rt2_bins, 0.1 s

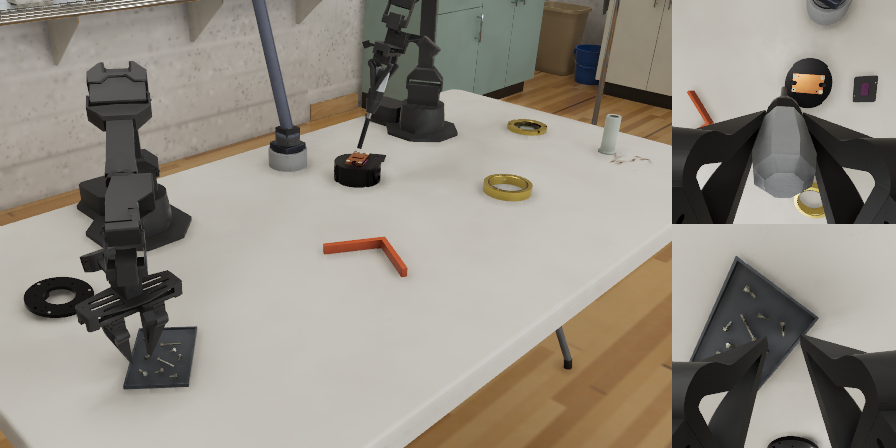R 488 -725 43, -1 0 -100, -2 -100 0, 30. L 231 74 240, -7 -28 -96, -46 86 -22, 33. Camera 1310 -1138 703, -63 63 -45, 70 71 2

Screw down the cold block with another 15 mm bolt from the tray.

0 128 128 128 128 128 128 140 144 128 128 119 134 145 144
